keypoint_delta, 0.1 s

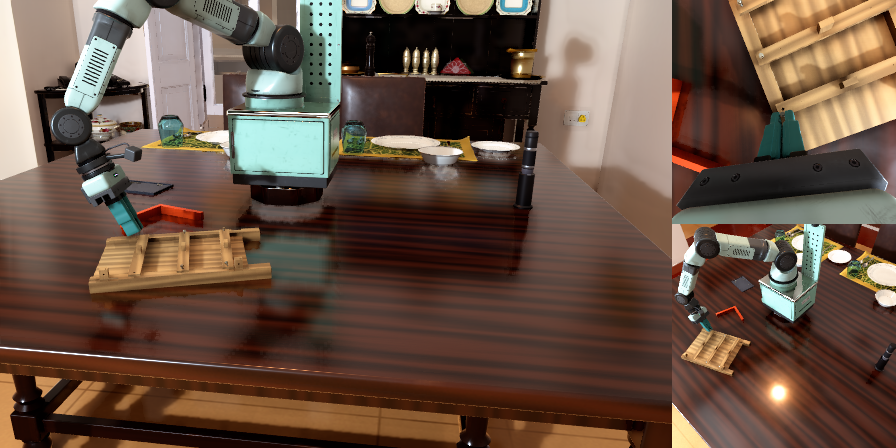R -407 384 1072, 42 91 1, 2 0 -100, 6. Camera 429, 0 33 94, 100 -1 0

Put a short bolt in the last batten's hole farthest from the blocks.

R506500499499500495499500507
